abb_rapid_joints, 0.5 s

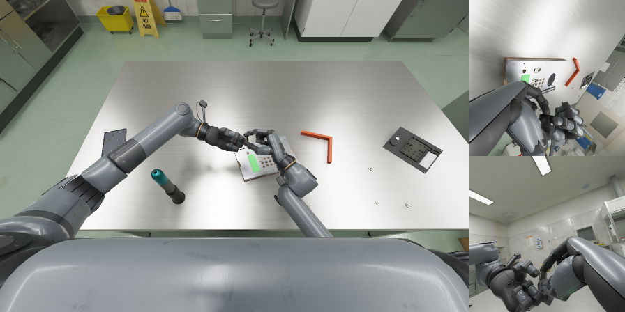R joints -19 23 -29 110 -24 15 81, 469 -49 155, 40 85 -34, 80 -13 59, 2, tips 16 33 124, 25 59 125, 6 44 67, -13 42 59. L joints 28 36 -40 91 118 -67 83, 466 -39 153, -40 -85 35, -9 42 91, 4, tips 17 -32 108, 25 -60 109, 6 -44 65, -13 -42 57. Torso joints 671. Base. Head 0 60. Camera 117 0 649, 50 0 -87, 0 -100 0
T_ROB_R: MoveAbsJ [-19.2,22.7,-29.2,109.7,-24.1,15.4,81.5], vmax, fine, tool0;
T_ROB_R: g_MoveTo 2.1;
T_ROB_R: Set_thumb [16.3,33.0,123.8];
T_ROB_R: Set_index [24.6,59.5,124.8];
T_ROB_R: Set_middle [5.6,43.8,67.1];
T_ROB_R: Set_ring [-13.4,41.9,59.4];
T_ROB_L: MoveAbsJ [28.2,36.1,-39.9,91.3,118.2,-66.8,82.7], vmax, fine, tool0;
T_ROB_L: g_MoveTo 3.6;
T_ROB_L: Set_thumb [17.1,-32.1,107.6];
T_ROB_L: Set_index [25.1,-60.2,109.0];
T_ROB_L: Set_middle [5.6,-44.3,64.8];
T_ROB_L: Set_ring [-13.5,-42.2,57.2];
Set_torso [671.3];
Set_base [0.0,0.0,0.0];
Set_head [-0.1,59.9];

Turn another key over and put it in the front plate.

T_ROB_R: MoveAbsJ [-19.5,23.0,-29.1,110.1,-24.1,15.5,81.6], vmax, fine, tool0;
T_ROB_R: g_MoveTo 0.2;
T_ROB_R: Set_thumb [17.7,39.0,122.4];
T_ROB_R: Set_index [24.6,53.8,123.0];
T_ROB_R: Set_middle [5.6,43.8,67.0];
T_ROB_R: Set_ring [-13.2,41.1,59.6];
T_ROB_L: MoveAbsJ [28.2,36.1,-39.5,90.4,118.5,-67.5,82.0], vmax, fine, tool0;
T_ROB_L: g_MoveTo 4.1;
T_ROB_L: Set_thumb [17.2,-31.3,107.6];
T_ROB_L: Set_index [24.8,-60.8,109.0];
T_ROB_L: Set_middle [5.6,-43.6,68.1];
T_ROB_L: Set_ring [-13.5,-41.0,59.9];
Set_head [-0.2,59.9];
